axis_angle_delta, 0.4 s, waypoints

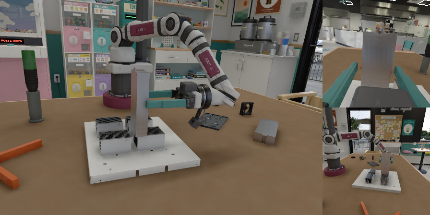R 449 -71 147, -10 -100 0, -100 10 0, 75. Camera 949 -277 298, -85 43 -30, 43 90 5

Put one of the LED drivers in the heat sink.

position: -0.1 -0.2 -0.1; rotation: 0.92 0.02 0.40 0.1
